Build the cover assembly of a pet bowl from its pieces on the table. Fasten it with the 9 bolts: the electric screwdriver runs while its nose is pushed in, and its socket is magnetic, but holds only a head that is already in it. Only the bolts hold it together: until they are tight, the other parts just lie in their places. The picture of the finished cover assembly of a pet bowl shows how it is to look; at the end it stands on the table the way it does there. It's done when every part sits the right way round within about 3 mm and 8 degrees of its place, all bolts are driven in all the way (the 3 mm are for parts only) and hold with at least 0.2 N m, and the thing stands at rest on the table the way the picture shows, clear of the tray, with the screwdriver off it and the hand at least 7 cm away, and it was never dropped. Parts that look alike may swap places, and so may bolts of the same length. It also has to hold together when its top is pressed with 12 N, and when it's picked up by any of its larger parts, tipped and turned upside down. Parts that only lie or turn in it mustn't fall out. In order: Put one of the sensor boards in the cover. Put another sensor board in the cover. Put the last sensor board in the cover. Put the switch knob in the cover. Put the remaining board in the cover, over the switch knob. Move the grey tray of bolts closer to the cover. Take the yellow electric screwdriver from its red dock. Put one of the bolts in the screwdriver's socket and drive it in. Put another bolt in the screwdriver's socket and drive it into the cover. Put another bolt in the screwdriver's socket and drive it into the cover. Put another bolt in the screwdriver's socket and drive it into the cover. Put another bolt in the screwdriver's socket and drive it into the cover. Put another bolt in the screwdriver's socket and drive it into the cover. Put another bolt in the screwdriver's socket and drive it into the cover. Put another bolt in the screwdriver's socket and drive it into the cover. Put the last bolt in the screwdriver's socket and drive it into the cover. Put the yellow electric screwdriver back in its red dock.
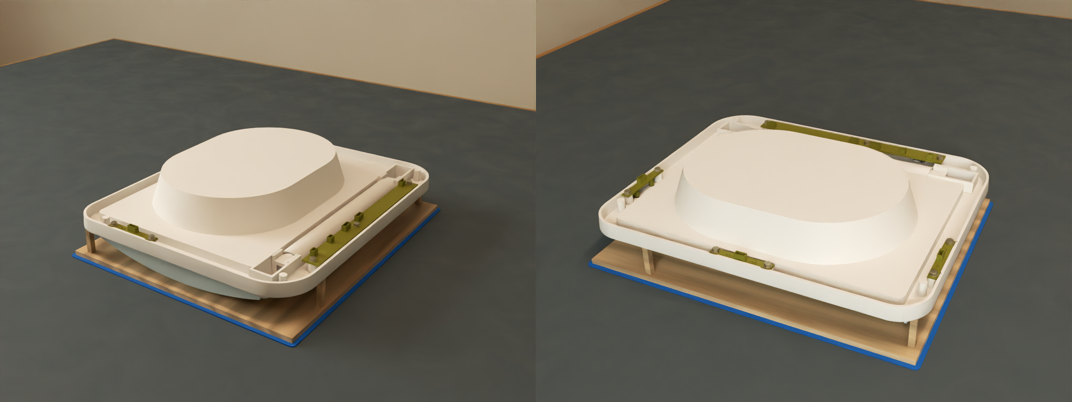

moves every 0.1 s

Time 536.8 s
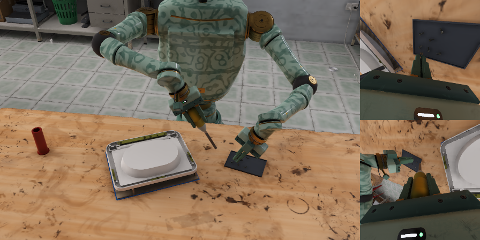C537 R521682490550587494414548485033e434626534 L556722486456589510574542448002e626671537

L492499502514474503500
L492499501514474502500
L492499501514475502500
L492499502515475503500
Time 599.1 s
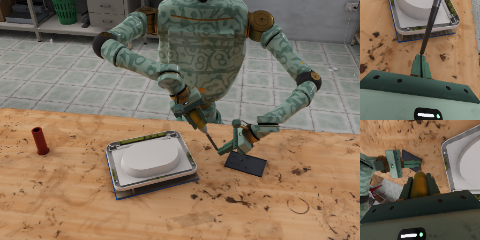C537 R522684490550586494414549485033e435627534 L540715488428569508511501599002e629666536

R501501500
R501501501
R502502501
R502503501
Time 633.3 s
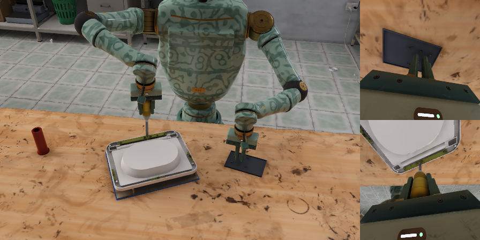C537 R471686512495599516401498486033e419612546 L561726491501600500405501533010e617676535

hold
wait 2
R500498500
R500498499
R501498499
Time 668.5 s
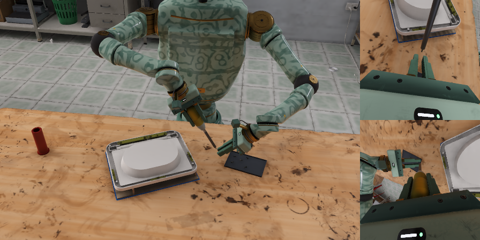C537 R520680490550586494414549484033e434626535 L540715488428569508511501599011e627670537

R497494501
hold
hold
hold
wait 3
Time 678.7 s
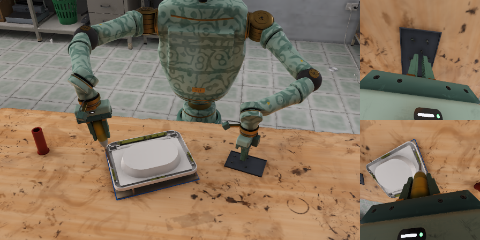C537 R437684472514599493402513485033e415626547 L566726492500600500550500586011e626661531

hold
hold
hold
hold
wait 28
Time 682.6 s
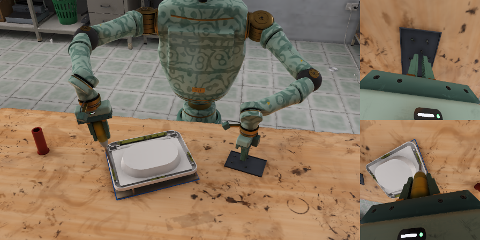C537 R437685472514599493402513485033e415626546 L566726492500600500550500586011e626661531

R500500501
R499500501
R499500501
R500500501
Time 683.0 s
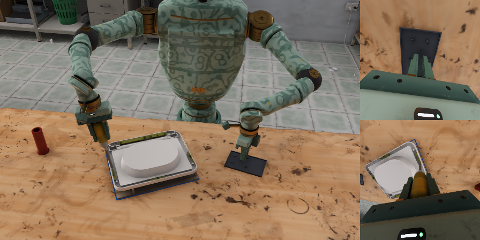C537 R437685472514599493402513485033e415627546 L566726492500600500550500586011e626661531

R500500501
R500500501
hold
R501500500
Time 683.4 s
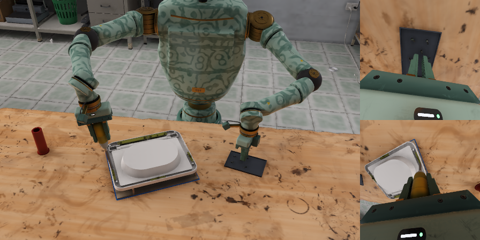C537 R437686472514599493402513485033e415627546 L566726492500600500550500586011e626661531

hold
R500500500
R500500501
hold
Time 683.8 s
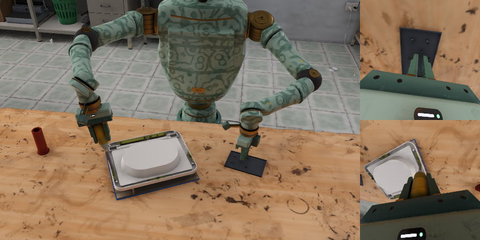C537 R437687472514599493402513485033e415627546 L566726492500600500550500586011e626661531

R500499501
R500500500
hold
hold
hold
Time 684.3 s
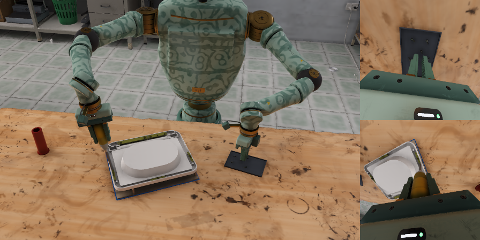C537 R437687472514599493402513485033e415628546 L566726492500600500550500586011e626661531

hold
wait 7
R502498500501500502500
R503498500501500504500
R504497499502500504500
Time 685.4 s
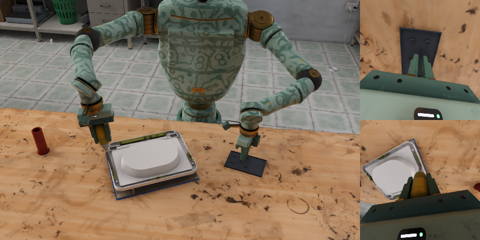C537 R438687471511599495402510485033e417627545 L566726492500600500550500586011e626661531

R505497498502500504500
R506497498502500505500
R507498498502500506500
R507498498502500506500
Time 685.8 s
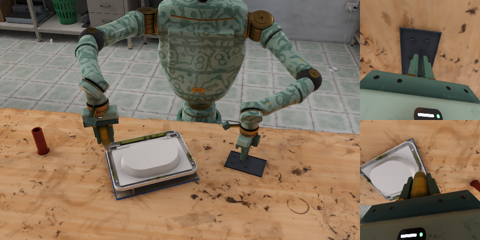C537 R440687470503600498401503486033e421626542 L566726492500600500550500586011e626661531

R506498498502500505500
R504498499
hold
R500498501500500500500
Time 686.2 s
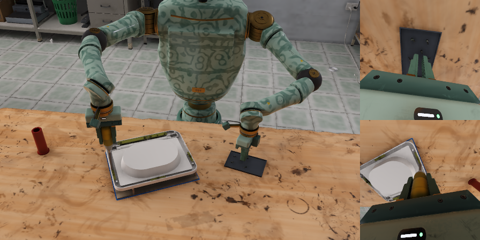C537 R441687470500600500401500486033e424625540 L566726492500600500550500586011e626661531

hold
hold
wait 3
R500500501
hold
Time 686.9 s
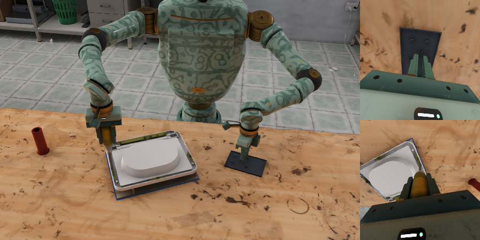C537 R441687470500600500401500486033e424625540 L566726492500600500550500586011e626661531

hold
R500499500
R500499499
hold
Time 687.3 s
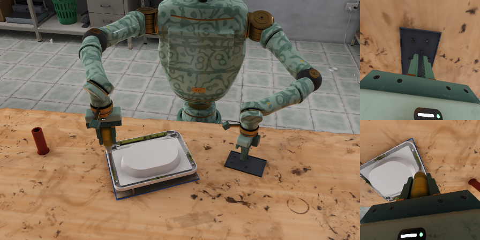C537 R441687469500600500401500486033e425626539 L566726492500600500550500586011e626661531

R501499500
hold
R501499501
R501499502
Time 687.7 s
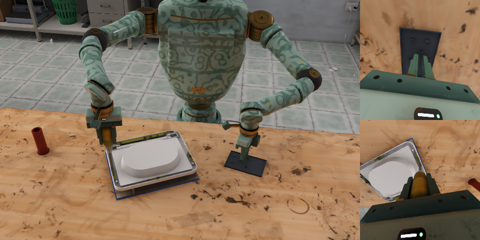C537 R442687469499600500401499486033e425626539 L566726492500600500550500586011e626661531

R500499502
hold
R499500501
hold
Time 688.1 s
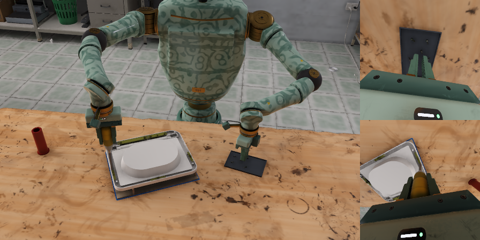C537 R442687470500600500401500486033e424626540 L566726492500600500550500586011e626661531

R499500500
hold
R500500500
hold
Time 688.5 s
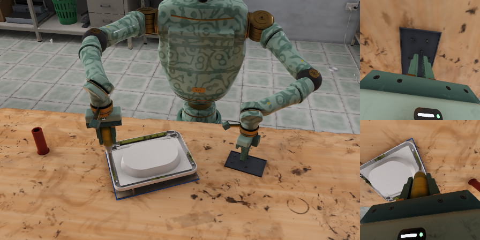C537 R441687470500600500401500486033e425626539 L566726492500600500550500586011e626661531

hold
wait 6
R500500501
R500499502
R499498501
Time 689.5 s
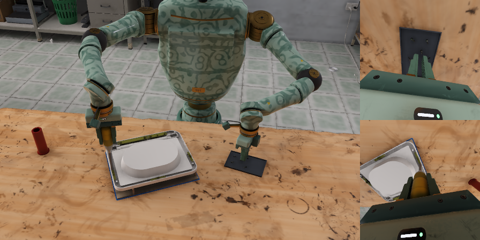C537 R441687470500600500401500486033e424626540 L566726492500600500550500586011e626661531

hold
hold
R500499500
R501499500
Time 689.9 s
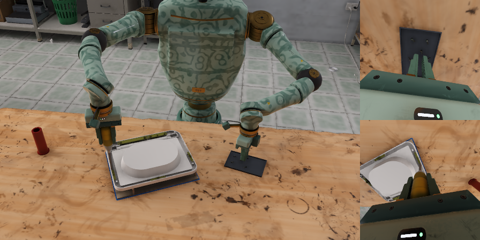C537 R441687470500600500401500486033e424626540 L566726492500600500550500586011e626661531

hold
hold
R501499501
R501499502
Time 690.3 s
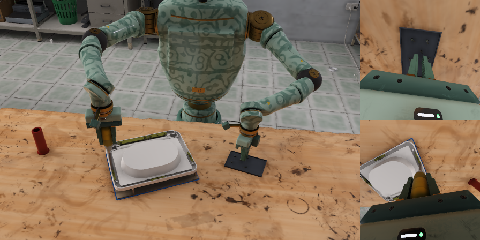C537 R442687470500600500401500486033e425626540 L566726492500600500550500586011e626661531

hold
hold
R499499501
R499500501
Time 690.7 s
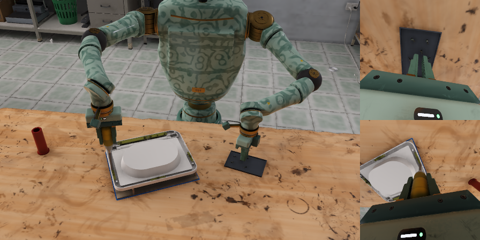C537 R442687470500600500401500486033e424626540 L566726492500600500550500586011e626661531

R499500500
hold
R500500500
hold
